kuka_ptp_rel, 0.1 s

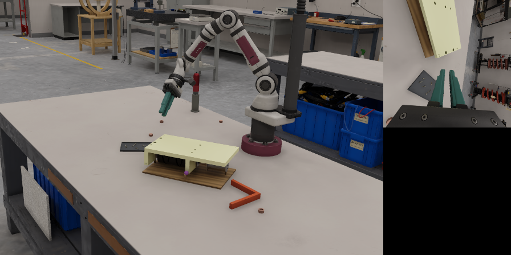R joints 53 29 114 48 64 -44, 376 -194 171, 64 39 -66, 69 8 72, 11. Camera 1306 1280 699, -56 -77 -32, -81 58 4

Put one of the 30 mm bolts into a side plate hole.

PTP_REL {A1 -1.24, A2 0.44, A3 -3.12, A4 -4.30, A5 -1.89, A6 8.26}
